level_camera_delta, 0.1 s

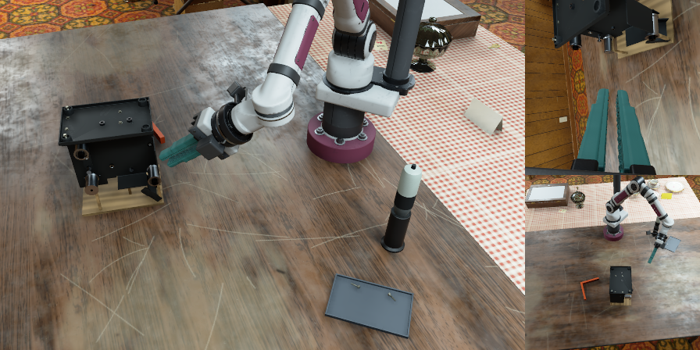R -160 580 706, -74 63 23, 65 76 0, 9. Camera 795, 1 66 75, 100 -1 0

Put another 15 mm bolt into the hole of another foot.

R542501487474522496501
